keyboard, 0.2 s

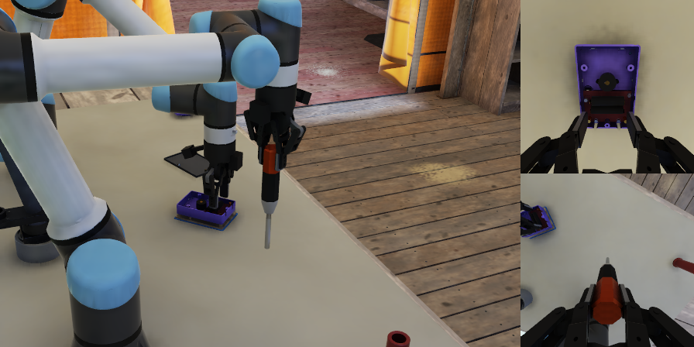R 46 559 1179, 0 100 1, 76 1 -66, 32. L -67 806 1463, 0 100 -1, 37 1 93, 55. Camera 876, 2 45 89, 100 -4 0

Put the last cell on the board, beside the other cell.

R> x10 L> d1 r12
